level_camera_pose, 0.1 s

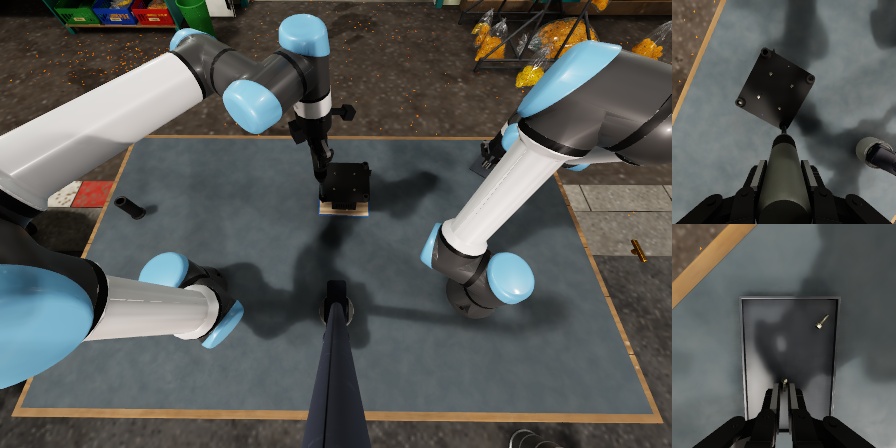R 586 813 645, 0 100 0, 75 0 -66, 8. L -44 525 438, 2 100 1, 46 0 -89, 36. Camera 842, 0 90 43, 100 0 0
R646703411500600500575500434008 L489631360502600501546500411036

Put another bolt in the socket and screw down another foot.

R646704411500600500575500434009 L489631360502600501546500411027
